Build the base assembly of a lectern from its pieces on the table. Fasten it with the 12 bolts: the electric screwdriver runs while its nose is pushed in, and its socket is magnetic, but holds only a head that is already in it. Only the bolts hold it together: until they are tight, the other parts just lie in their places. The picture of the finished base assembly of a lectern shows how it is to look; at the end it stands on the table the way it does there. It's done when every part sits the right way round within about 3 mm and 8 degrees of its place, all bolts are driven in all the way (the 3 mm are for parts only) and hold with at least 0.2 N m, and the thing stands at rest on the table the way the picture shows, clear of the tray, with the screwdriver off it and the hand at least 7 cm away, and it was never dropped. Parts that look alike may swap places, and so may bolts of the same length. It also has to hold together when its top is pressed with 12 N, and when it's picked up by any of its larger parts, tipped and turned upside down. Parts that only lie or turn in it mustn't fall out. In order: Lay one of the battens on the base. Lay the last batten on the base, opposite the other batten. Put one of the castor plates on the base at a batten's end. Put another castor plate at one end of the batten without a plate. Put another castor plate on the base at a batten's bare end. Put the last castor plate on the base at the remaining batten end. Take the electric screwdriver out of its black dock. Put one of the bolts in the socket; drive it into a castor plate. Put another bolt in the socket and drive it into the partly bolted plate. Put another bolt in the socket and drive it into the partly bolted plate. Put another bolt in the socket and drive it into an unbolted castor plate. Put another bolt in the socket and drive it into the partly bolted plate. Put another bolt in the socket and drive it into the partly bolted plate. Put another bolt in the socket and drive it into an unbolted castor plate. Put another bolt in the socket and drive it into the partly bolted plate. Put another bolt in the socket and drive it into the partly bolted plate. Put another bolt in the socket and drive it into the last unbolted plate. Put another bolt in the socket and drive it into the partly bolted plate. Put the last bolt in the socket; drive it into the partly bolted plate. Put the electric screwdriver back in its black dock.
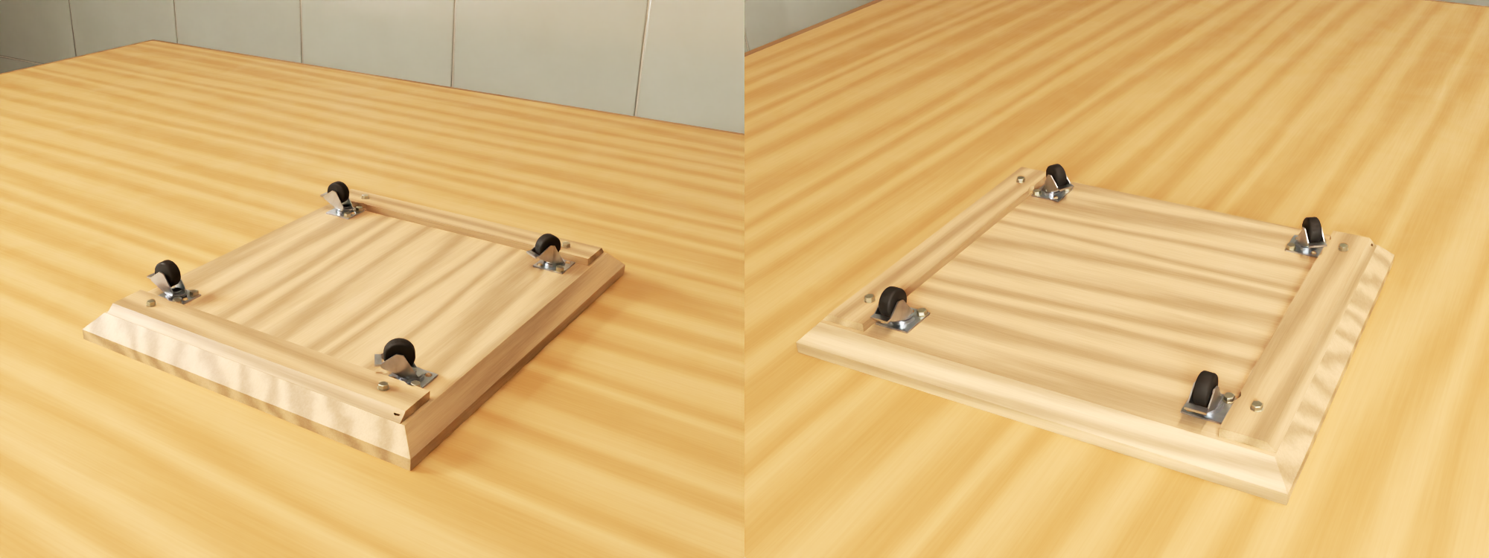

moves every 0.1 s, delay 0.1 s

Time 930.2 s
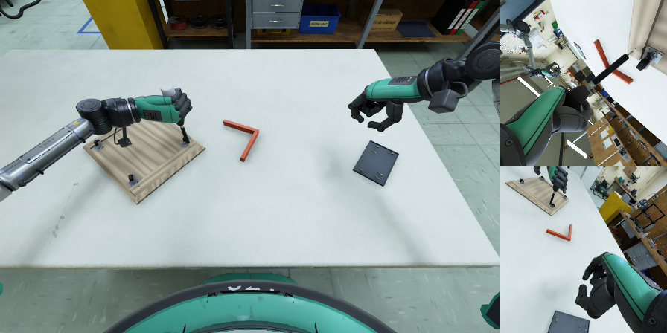C557 R566592338500600500430500571002t517534606i518559608m506543575r490540566l479539559e606577250 L454597370542510590411485543000t535436602i520462567m505464567r491467563l478469561e389570260 E500552

hold
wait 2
R500500500
hold
hold
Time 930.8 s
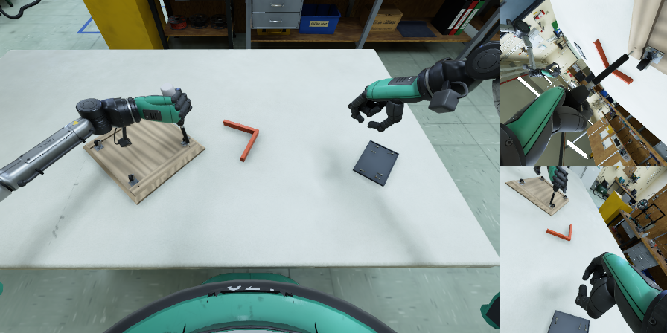C557 R566592338500600500430500571002t517534606i518559608m506543575r490540566l479539559e606577250 L454597370542510590411485543000t535436602i520462567m505464567r491467563l478469561e389570260 E500552

hold
hold
hold
Lm500492493
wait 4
Li501492489
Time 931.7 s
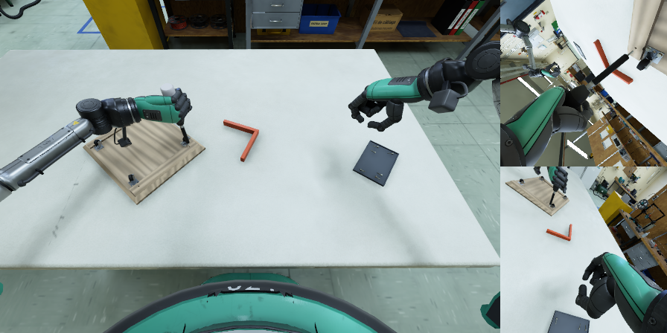C557 R566592338500600500430500571002t517534606i518559608m506543575r490540566l479539559e606577250 L454597370542510590411485543000t535436602i520462567m505464567r491467563l478469560e389570260 E500552

L500500499
hold
L500500499m500491494
L501501499
hold
